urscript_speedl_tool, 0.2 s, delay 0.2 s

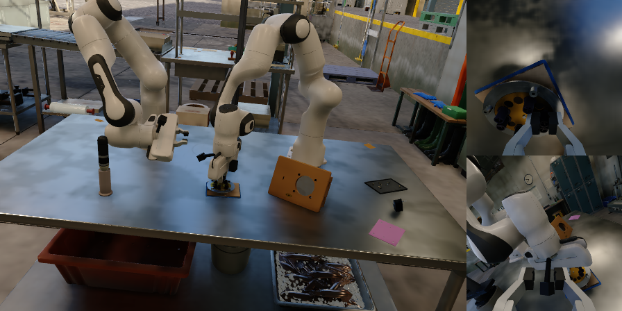R -134 504 1270, 100 -8 -5, 0 50 -87, 24. L 14 664 1280, 0 100 0, 38 0 92, 10. Camera 1460, 3 40 91, 100 -9 0

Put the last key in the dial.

speedl(in_tool([0.000, 0.000, 0.000, 0.00, 0.00, 0.00]), a=5) # right
rq_move(178) # right
speedl(in_tool([0.002, -0.002, 0.007, 0.00, 0.00, 0.00]), a=5) # left
rq_move(255) # left
